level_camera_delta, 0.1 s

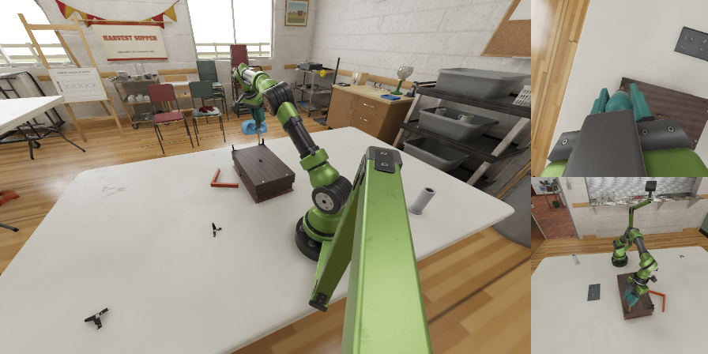R -33 308 900, 26 92 30, 77 -1 -64, 39. Camera 561, 0 60 80, 100 0 0

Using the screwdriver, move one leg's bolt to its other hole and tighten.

R499500499499500501490
